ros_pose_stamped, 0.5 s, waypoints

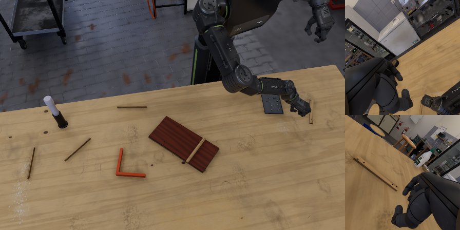R 485 143 52, 12 11 -99, 72 67 17, 14, tips 14 21 91, 14 58 92, 5 36 62, -8 34 56, -18 33 50. L 411 41 508, 0 0 -100, -100 0 0, 11, tips 14 -23 90, 14 -56 92, 5 -36 62, -9 -34 55, -18 -33 50. Base. Camera 896 -767 1200, -49 25 -84, 44 90 1
right_pose: {position: {x: 0.4849, y: 0.1426, z: 0.0519}, orientation: {x: 0.397, y: 0.914, z: 0.077, w: 0.034}}
right_gripper: {position: 0.0140}
right_thumb: {thumb_x: 0.0141, thumb_y: 0.0206, thumb_z: 0.0908}
right_index: {index_x: 0.0143, index_y: 0.0581, index_z: 0.0919}
right_middle: {middle_x: 0.0047, middle_y: 0.0365, middle_z: 0.0620}
right_ring: {ring_x: -0.0083, ring_y: 0.0338, ring_z: 0.0560}
right_little: {little_x: -0.0181, little_y: 0.0330, little_z: 0.0500}
left_pose: {position: {x: 0.4113, y: 0.0407, z: 0.5084}, orientation: {x: 0.708, y: -0.707, z: -0.002, w: 0.000}}
left_gripper: {position: 0.0109}
left_thumb: {thumb_x: 0.0141, thumb_y: -0.0229, thumb_z: 0.0903}
left_index: {index_x: 0.0143, index_y: -0.0564, index_z: 0.0919}
left_middle: {middle_x: 0.0050, middle_y: -0.0363, middle_z: 0.0624}
left_ring: {ring_x: -0.0086, ring_y: -0.0337, ring_z: 0.0552}
left_little: {little_x: -0.0181, little_y: -0.0325, little_z: 0.0498}
base: {forward: 0.0000, left: 0.0000, turn_left: 0.000}

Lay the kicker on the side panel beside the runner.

right_pose: {position: {x: 0.4843, y: 0.1420, z: 0.0525}, orientation: {x: 0.397, y: 0.914, z: 0.077, w: 0.035}}
right_thumb: {thumb_x: 0.0141, thumb_y: 0.0205, thumb_z: 0.0908}
right_middle: {middle_x: 0.0047, middle_y: 0.0365, middle_z: 0.0621}
right_little: {little_x: -0.0181, little_y: 0.0330, little_z: 0.0493}
left_pose: {position: {x: 0.4100, y: 0.0396, z: 0.5088}, orientation: {x: 0.708, y: -0.706, z: -0.002, w: -0.001}}
left_gripper: {position: 0.0110}
left_thumb: {thumb_x: 0.0143, thumb_y: -0.0230, thumb_z: 0.0899}
left_index: {index_x: 0.0143, index_y: -0.0557, index_z: 0.0910}
left_middle: {middle_x: 0.0050, middle_y: -0.0363, middle_z: 0.0627}
left_ring: {ring_x: -0.0087, ring_y: -0.0338, ring_z: 0.0554}
left_little: {little_x: -0.0180, little_y: -0.0325, little_z: 0.0498}
base: {forward: 0.0100, left: 0.0600, turn_left: 0.087}
